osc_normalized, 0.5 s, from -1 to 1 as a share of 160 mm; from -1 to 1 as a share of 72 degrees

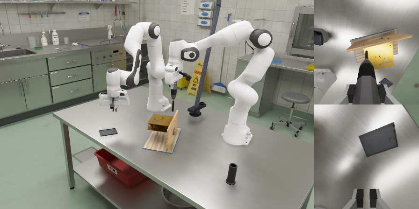R 518 -314 143, -1 0 -100, 68 -73 -1, 10. L 312 25 352, 1 0 -100, 97 25 1, 33. Camera 1508 968 858, -68 -62 -39, -68 73 3

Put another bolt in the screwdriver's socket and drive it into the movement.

[0.262, 0.219, -0.494, 0.000, -0.003, 0.266, 0.76, 0.556, 0.022, 0.224, 0.000, 0.000, 0.000, 1.00]
